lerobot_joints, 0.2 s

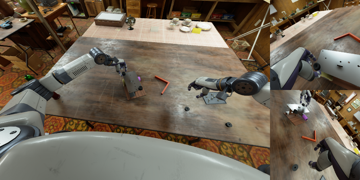R joints 45 82 -56 123 79 -47 0, 450 -290 153, 0 0 -100, 76 65 0, 27, tips 15 18 124, 15 76 125, 6 43 74, -10 40 66, -22 39 59. L joints 50 48 -57 98 66 -55 25, 584 161 115, -11 -27 -96, -93 37 0, 24, tips 15 -19 124, 16 -74 125, 6 -44 74, -10 -40 66, -21 -39 60. Torso joints 681. Base. Head 8 57. Camera 119 10 619, 54 8 -84, 14 -99 0
{"right_j1.pos": 44.7, "right_j2.pos": 81.7, "right_j3.pos": -55.7, "right_j4.pos": 123.2, "right_j5.pos": 79.3, "right_j6.pos": -47.4, "right_j7.pos": -0.2, "right_grip.pos": 28, "right_thumb_x.pos": 14.7, "right_thumb_y.pos": 17.6, "right_thumb_z.pos": 124.5, "right_index_x.pos": 14.9, "right_index_y.pos": 76.2, "right_index_z.pos": 125.2, "right_middle_x.pos": 6.4, "right_middle_y.pos": 43.3, "right_middle_z.pos": 74.2, "right_ring_x.pos": -9.7, "right_ring_y.pos": 40.4, "right_ring_z.pos": 65.8, "right_little_x.pos": -21.5, "right_little_y.pos": 39.0, "right_little_z.pos": 59.5, "left_j1.pos": 50.4, "left_j2.pos": 47.6, "left_j3.pos": -56.6, "left_j4.pos": 98.2, "left_j5.pos": 66.1, "left_j6.pos": -55.0, "left_j7.pos": 25.2, "left_grip.pos": 25, "left_thumb_x.pos": 15.1, "left_thumb_y.pos": -19.3, "left_thumb_z.pos": 124.1, "left_index_x.pos": 15.6, "left_index_y.pos": -73.6, "left_index_z.pos": 125.2, "left_middle_x.pos": 6.5, "left_middle_y.pos": -43.6, "left_middle_z.pos": 73.8, "left_ring_x.pos": -10.0, "left_ring_y.pos": -40.2, "left_ring_z.pos": 66.0, "left_little_x.pos": -21.2, "left_little_y.pos": -39.2, "left_little_z.pos": 59.5, "t1.pos": 681.3, "forward.pos": 0.0, "left.pos": 0.0, "turn_left.pos": 0.0, "pan.pos": 8.1, "tilt.pos": 57.0}

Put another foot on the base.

{"right_j1.pos": 44.7, "right_j2.pos": 81.7, "right_j3.pos": -55.7, "right_j4.pos": 123.2, "right_j5.pos": 79.3, "right_j6.pos": -47.4, "right_j7.pos": -0.2, "right_grip.pos": 29, "right_thumb_x.pos": 14.8, "right_thumb_y.pos": 17.4, "right_thumb_z.pos": 124.5, "right_index_x.pos": 14.9, "right_index_y.pos": 76.7, "right_index_z.pos": 125.2, "right_middle_x.pos": 6.4, "right_middle_y.pos": 43.4, "right_middle_z.pos": 74.3, "right_ring_x.pos": -9.7, "right_ring_y.pos": 40.5, "right_ring_z.pos": 65.8, "right_little_x.pos": -21.4, "right_little_y.pos": 39.0, "right_little_z.pos": 59.5, "left_j1.pos": 50.6, "left_j2.pos": 47.6, "left_j3.pos": -56.6, "left_j4.pos": 98.3, "left_j5.pos": 66.2, "left_j6.pos": -55.2, "left_j7.pos": 25.3, "left_grip.pos": 25, "left_thumb_x.pos": 15.4, "left_thumb_y.pos": -20.0, "left_thumb_z.pos": 124.5, "left_index_x.pos": 15.5, "left_index_y.pos": -73.7, "left_index_z.pos": 125.2, "left_middle_x.pos": 6.5, "left_middle_y.pos": -43.2, "left_middle_z.pos": 73.6, "left_ring_x.pos": -9.8, "left_ring_y.pos": -39.9, "left_ring_z.pos": 65.9, "left_little_x.pos": -21.0, "left_little_y.pos": -39.2, "left_little_z.pos": 59.1, "t1.pos": 681.3, "forward.pos": 0.0, "left.pos": 0.1, "turn_left.pos": 0.0, "pan.pos": 8.1, "tilt.pos": 57.0}
